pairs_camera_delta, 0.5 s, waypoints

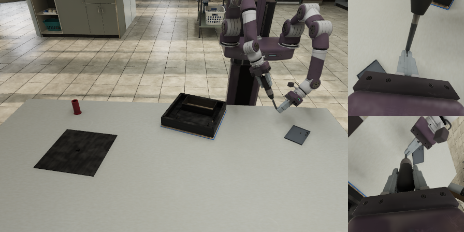R 506 -173 1376, 47 82 32, 70 -12 -71, 35. L 602 -34 1431, -70 67 25, -2 -37 93, 2. Base. Camera 877, 0 -83 -56

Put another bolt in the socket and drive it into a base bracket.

R: position x=+0 y=-1 z=+0 rotation rx=+0.2 ry=-0.1 rz=-0.1 grip=-10 | L: position x=-1 y=+1 z=+1 grip=+15 | base forward=+0 left=+0 turn_left=+0.0
